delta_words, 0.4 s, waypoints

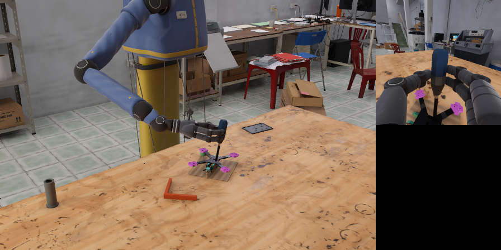R 139 701 1625, 99 14 -3, -3 -1 -100, 28, tips 0 -25 176, 15 25 178, -15 25 178. Base. Camera 893, 0 38 93, 100 0 0

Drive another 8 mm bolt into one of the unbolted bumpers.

R right 39 down 5 tipleft 16 close 15t500522491i500480493m500480492
